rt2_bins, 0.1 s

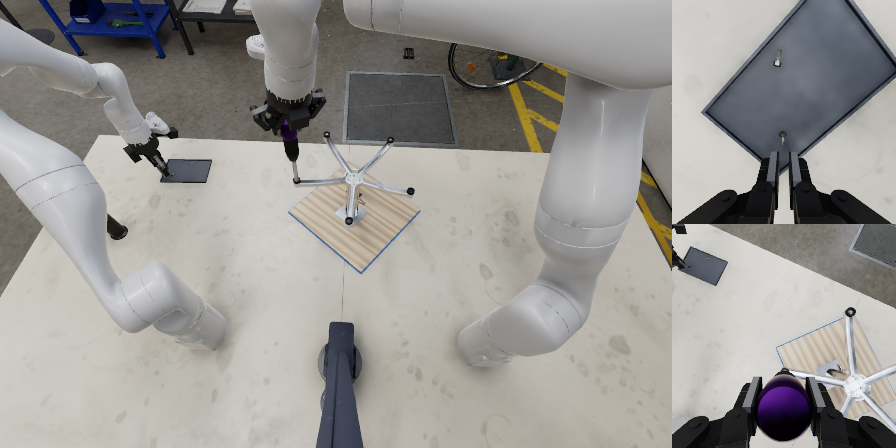R 385 124 1136, 33 18 -93, 44 -90 -2, 36. L 526 581 806, 0 0 -100, -67 -74 0, 8. Camera -93 4 1570, 51 3 -86, 6 -100 0

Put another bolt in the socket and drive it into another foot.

0 128 128 126 128 128 128 175 128 128 128 128 128 128 228
